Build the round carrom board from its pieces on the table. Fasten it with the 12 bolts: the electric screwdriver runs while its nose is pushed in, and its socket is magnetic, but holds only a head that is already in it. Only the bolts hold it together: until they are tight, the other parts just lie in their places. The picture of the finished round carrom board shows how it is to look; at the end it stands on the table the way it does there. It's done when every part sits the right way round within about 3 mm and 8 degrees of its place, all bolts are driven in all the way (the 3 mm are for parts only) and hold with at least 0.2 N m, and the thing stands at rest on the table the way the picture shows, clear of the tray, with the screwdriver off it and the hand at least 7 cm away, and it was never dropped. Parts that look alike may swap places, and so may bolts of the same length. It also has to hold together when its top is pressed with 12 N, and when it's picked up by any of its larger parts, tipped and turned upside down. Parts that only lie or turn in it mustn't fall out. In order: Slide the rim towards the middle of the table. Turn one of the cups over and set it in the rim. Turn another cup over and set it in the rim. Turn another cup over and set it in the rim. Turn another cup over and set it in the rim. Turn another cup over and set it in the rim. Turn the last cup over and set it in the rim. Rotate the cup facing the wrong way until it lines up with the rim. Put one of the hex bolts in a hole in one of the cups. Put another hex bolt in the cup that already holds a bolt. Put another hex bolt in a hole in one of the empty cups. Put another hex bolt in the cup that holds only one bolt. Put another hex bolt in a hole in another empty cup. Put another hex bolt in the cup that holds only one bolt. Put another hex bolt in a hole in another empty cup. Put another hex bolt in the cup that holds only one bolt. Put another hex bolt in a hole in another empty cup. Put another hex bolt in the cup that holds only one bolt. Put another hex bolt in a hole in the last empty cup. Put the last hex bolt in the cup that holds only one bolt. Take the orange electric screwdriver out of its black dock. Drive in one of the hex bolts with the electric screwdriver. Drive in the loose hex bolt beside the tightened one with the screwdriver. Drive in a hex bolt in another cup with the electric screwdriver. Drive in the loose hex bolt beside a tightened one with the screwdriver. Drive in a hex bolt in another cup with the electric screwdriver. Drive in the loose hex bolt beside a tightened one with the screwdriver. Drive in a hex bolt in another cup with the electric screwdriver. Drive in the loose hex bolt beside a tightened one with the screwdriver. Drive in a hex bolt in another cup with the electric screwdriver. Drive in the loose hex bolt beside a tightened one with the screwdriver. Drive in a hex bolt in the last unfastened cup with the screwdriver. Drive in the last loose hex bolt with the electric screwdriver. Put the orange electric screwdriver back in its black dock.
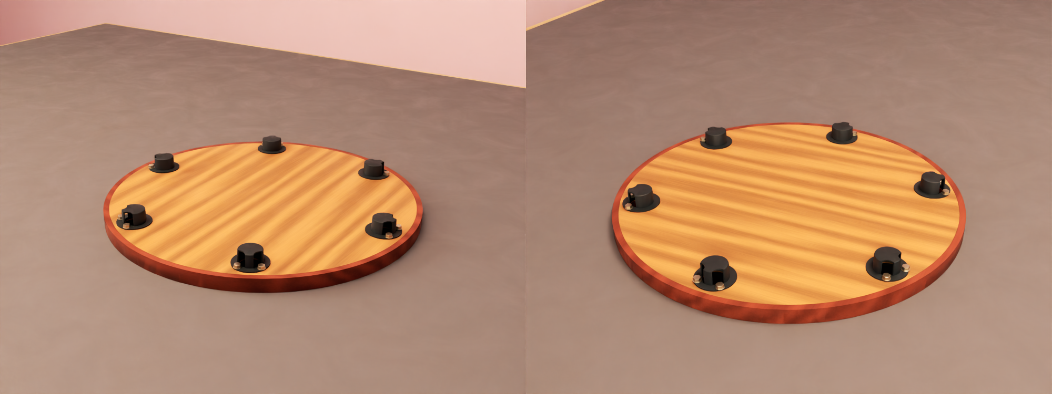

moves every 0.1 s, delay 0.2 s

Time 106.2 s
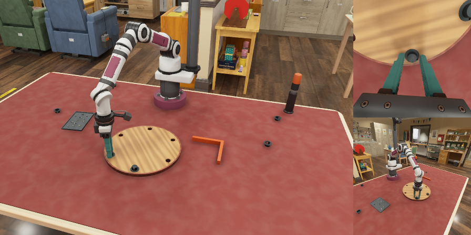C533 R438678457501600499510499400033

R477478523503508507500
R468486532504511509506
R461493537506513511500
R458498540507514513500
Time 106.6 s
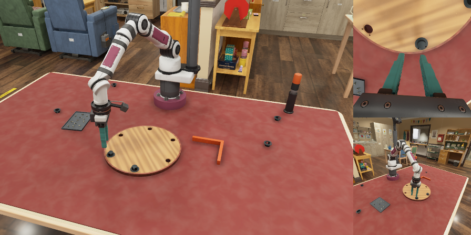C533 R430669465492600502500502400033

R457499540507514513500
R458499540506515513509
R459499541506515513500
R461499542506515513500
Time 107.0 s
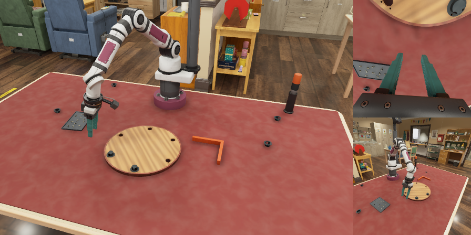C533 R415668480479597512482509402046

R460500542507514514500
R459500541507514514500
R459500541507515513500
R458500541506515513500
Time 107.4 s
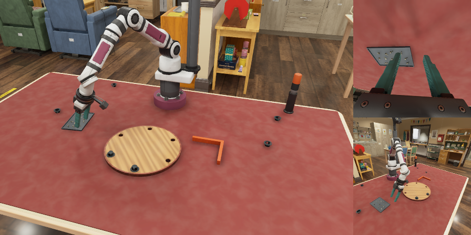C533 R399668498466591526461511409048

R457500541506514514500
R457501541506514514500
R458501541506515514500
R459500541506515514500
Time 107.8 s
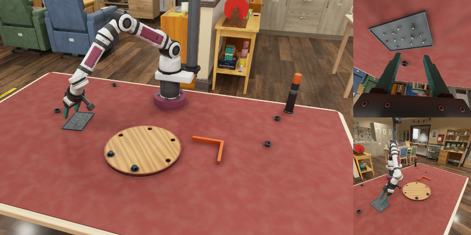C533 R380668517458580543439510422048

R459501541507514513500
R461506539506513512500
R467515533505511511500
R475519525504508509500
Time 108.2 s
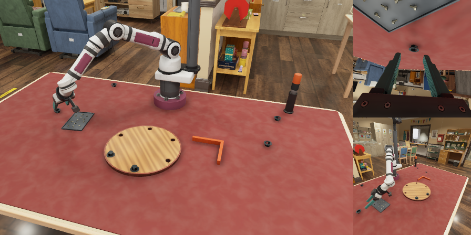C533 R364668534456568558423504437048

R485520514503504506500
R493515506
R498508501
R499503500500500501500
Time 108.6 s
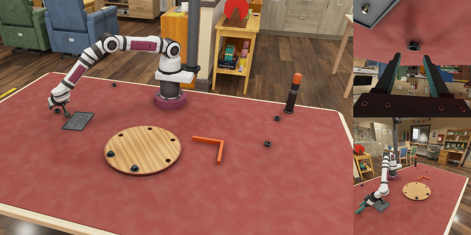C533 R357676541456562565418500443048

hold
R500500500
hold
hold
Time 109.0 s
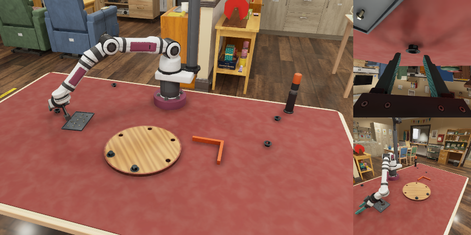C533 R357676541455562565418500443048

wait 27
R500502500
R500506500
R500508500
R500508500
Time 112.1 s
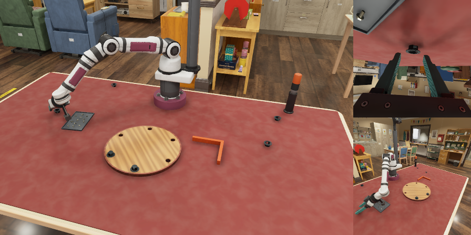C533 R357677541455562565418499443048

R500507500
R500506499
R500504499
R500503500
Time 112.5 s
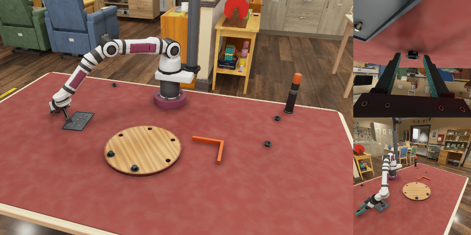C533 R357680541455562565418499443048

hold
hold
R500500500500500500497
R500500500500500500496
R500500500500500500508
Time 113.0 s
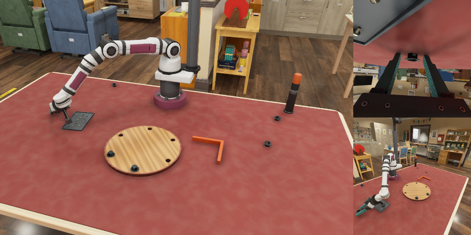C533 R357681541455562565418499443048

R500500500500500500497
hold
hold
R500500500500500500497
